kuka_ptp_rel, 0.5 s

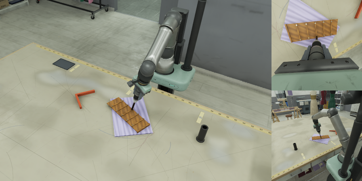R joints -24 28 -20 91 -5 69 30, 553 34 170, -9 -24 -97, -36 -89 26, 36. Torso joints 406. Base. Camera 1444 443 1030, -69 -33 -65, -47 88 5

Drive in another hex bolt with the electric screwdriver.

PTP_REL {A1 -3.26, A2 3.87, A3 -0.58, A4 -4.22, A5 -3.76, A6 4.68, A7 3.95}
GRIP(0.2)
